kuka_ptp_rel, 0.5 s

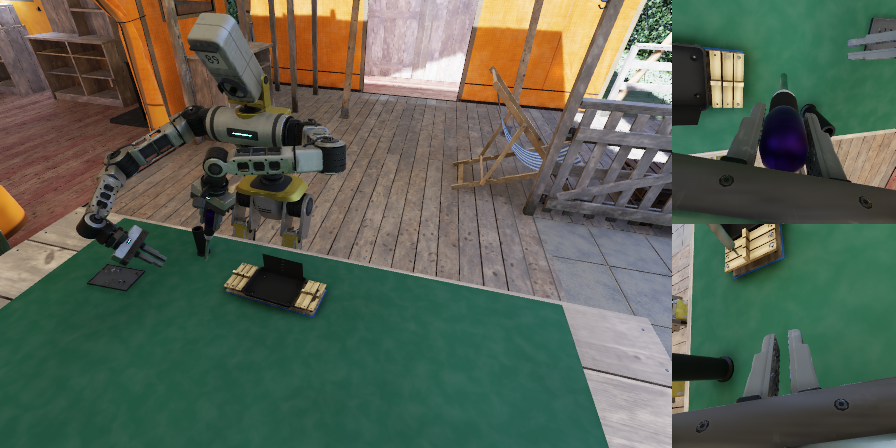R joints 68 35 -79 64 -58 78 -68, 492 -117 109, -27 68 -68, 95 7 -30, 11. L joints 104 35 -96 102 -73 74 59, 437 59 261, 2 -30 -96, -12 -95 29, 35. Torso joints 405. Base. Camera 1111 638 852, -78 -23 -59, -30 95 2

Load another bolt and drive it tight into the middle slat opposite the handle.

R: PTP_REL {A1 8.56, A2 7.69, A3 -9.96, A4 8.23, A5 -10.58, A6 -1.75, A7 39.20}
L: PTP_REL {A1 2.56, A2 1.31, A3 -6.47, A4 16.74, A5 -6.77, A6 6.13, A7 14.64}
L: GRIP(0.0)
